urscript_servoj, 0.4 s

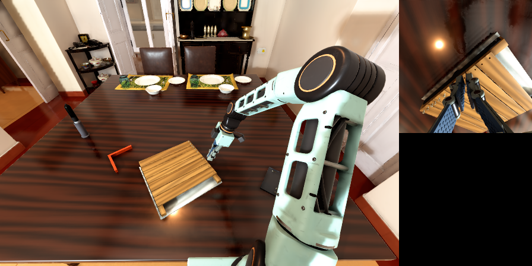R joints 27 40 34 104 -2 43 -91, 515 75 91, -2 33 -94, -100 -5 0, 6. Torso joints 304. Base. Camera 4 134 688, 76 -1 -66, -1 -100 0
servoj([0.4795, 0.6896, 0.5853, 1.8093, -0.0354, 0.7507, -1.5950])
rq_move(244)
set_torso([0.304])
set_base([0.000, 0.000, 0.0000])

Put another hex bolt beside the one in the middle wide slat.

servoj([0.5008, 0.7357, 0.6116, 1.8253, -0.0245, 0.6808, -1.6440])
rq_move(246)
